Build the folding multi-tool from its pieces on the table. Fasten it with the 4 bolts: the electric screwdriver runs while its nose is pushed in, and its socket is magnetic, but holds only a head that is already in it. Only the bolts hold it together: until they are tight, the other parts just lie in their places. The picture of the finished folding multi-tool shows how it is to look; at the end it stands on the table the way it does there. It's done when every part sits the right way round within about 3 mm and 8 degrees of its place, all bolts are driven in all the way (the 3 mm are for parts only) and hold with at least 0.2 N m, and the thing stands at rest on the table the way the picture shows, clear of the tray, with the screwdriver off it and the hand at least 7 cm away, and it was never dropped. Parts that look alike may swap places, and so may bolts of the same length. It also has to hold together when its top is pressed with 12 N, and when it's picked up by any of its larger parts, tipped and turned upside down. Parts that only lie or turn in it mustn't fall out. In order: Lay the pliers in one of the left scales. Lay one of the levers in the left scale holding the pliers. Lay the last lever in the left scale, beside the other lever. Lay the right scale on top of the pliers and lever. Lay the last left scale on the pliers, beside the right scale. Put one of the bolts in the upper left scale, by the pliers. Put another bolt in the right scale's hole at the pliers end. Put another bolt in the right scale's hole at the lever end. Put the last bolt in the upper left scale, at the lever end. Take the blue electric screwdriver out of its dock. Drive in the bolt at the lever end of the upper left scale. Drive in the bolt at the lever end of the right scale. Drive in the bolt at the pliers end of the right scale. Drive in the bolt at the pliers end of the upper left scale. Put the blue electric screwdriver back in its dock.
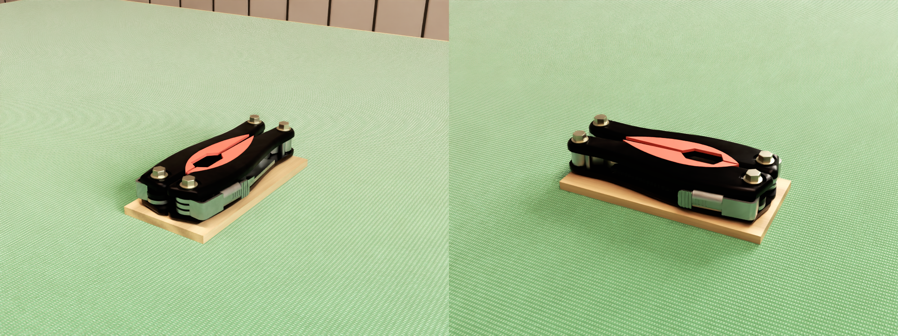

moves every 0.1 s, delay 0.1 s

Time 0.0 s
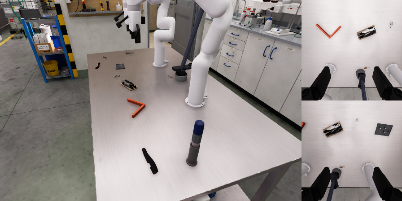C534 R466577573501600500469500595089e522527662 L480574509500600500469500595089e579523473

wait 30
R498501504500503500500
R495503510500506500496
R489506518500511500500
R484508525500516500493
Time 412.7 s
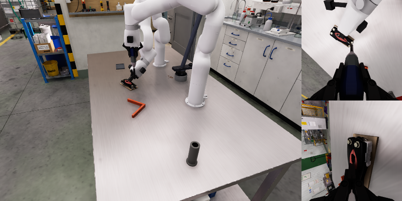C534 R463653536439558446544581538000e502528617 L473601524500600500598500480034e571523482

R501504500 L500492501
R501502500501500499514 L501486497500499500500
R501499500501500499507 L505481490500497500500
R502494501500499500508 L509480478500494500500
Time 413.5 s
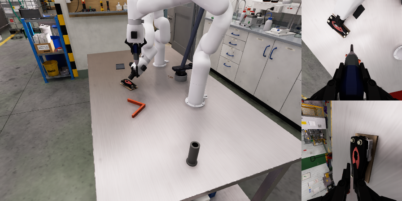C534 R467647539439559447544581539008e513525622 L482590506499600500600501496034e585523478

R522482518 L521495454500487499500
R522484520500500499507 L520494455500488500500
R524484520 L519493456500489500500
R524486521500500500510 L519493455500488500500e521507497
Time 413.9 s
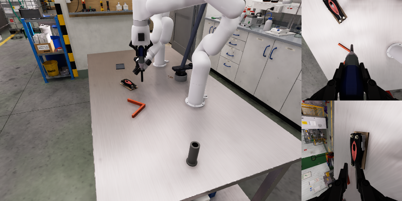C534 R475640547440559446544581539020e530523629 L490589489500600500599500512034e595526477

R522488519 L519495456500488499500
R518491516500500500505 L520496454500488500500
R511494511 L521495456500488500500
R506497506 L521495457499488500500
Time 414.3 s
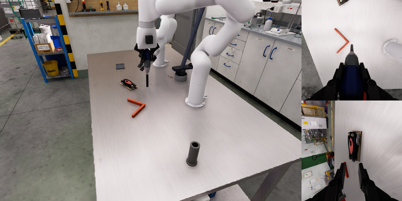C534 R484635554439558446544581538030e550528642 L498587469499600500595500530034e604529477

L519495458499488499500
R501500500 L518494457500488499500e506503504
R500500500 L519493455500487500500
L521492453500487500500
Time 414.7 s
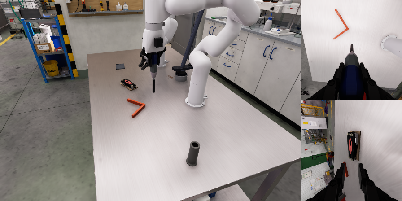C534 R485635555440559446544581538030e553530644 L507585450500600500588500547034e609531480

L522493453500488500500
L523494452500488500500
L523495455499488499500e497499502
L524495454499487500500
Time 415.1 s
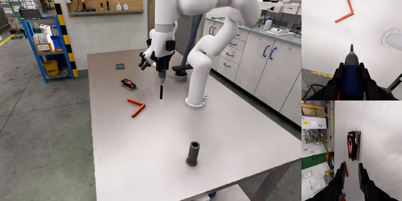C534 R485635555440559446544581539030e553530644 L517583429500600500578500563034e609531482

L523496457500488500500
L523496456500488499500
L523495454499487500500
L522495453499487500500e484493493
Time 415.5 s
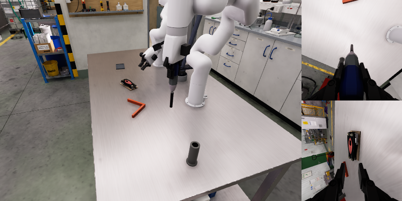C534 R485635555440559446544581539030e553530644 L528581410500600500564500577034e605530483

L520497454500488500500
L518497454500488500500
L516495456499489500500
L515494458499489500500
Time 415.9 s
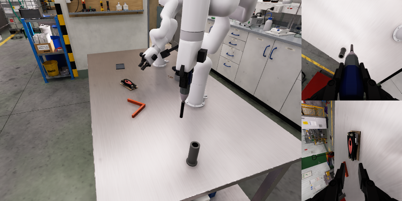C534 R485635555440559446544581539030e553530644 L536580390500600501549499587034e596526479

L518496458500488499500
L519499461500489500500
L516502465499491500500
L512508474499493500500
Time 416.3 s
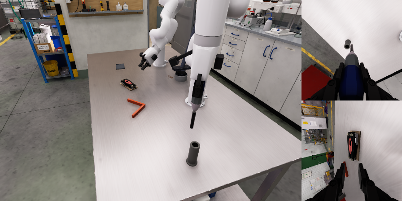C534 R485635555440559446544581539030e553530644 L544579372500600501534499594034e583523472

L507514484499496500500
L505518491500497500500
L502517496500499500500
L499515500
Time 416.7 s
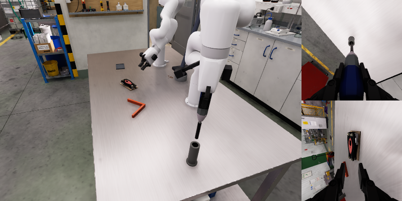C534 R485635555440559446544581539030e553530644 L547586365500600501528499596034e576523468

L500508500
L500503501
hold
hold
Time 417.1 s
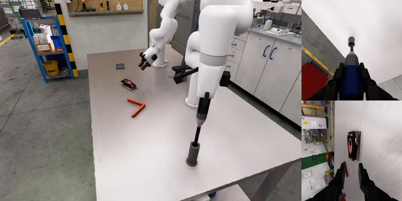C534 R485635555440559446544581539030e553530644 L547590366500600500528500596034e576523468

L499499500
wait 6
L500499500
L500501500
L500504500499500500500
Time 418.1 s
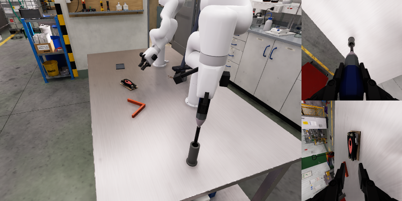C534 R485635555440559446544581539030e553530644 L547590366500600500528500596034e576523468

L501505500
L500503500
L500501499
hold
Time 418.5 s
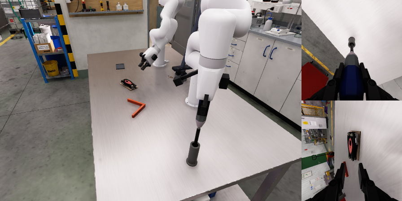C534 R485635555440559446544581539030e553530644 L547592365500600499528500596034e576523469

hold
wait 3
L500499500
L500502501
L500505501
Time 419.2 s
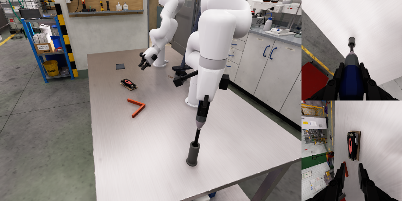C534 R485635555440559446544581539030e553530644 L547592365500600499528500596034e576523468

L500509501
L500512500
L501517500
L500520500
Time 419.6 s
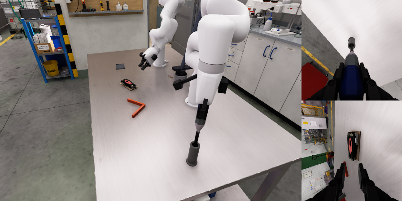C534 R485635555440559446544581539030e553530644 L547597366500600500528500596034e576523468

L499522499
L498523499
L500523499
L501522500
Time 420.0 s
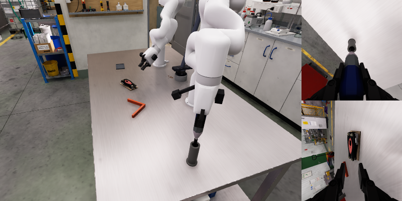C534 R485635555440559446544581539030e553530644 L547606365500600500528500596034e573524467

L500518500
L501514501
L501512501
L501508500
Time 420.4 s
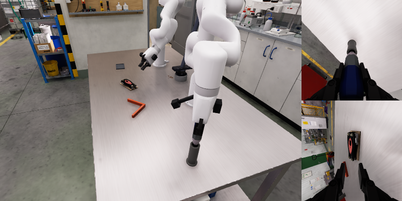C534 R485635555440559446544581539030e553530644 L547615366500600500528500596034e570524466

L500504500
L500502500
hold
hold
